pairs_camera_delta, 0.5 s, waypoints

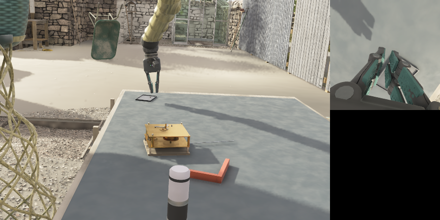R -52 -104 1779, 8 97 24, -100 8 2, 12. Camera 428, 5 -96 -26

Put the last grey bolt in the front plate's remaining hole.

position x=-20 y=-4 z=+89 rotation rx=+7.0 ry=+5.9 rz=+2.4
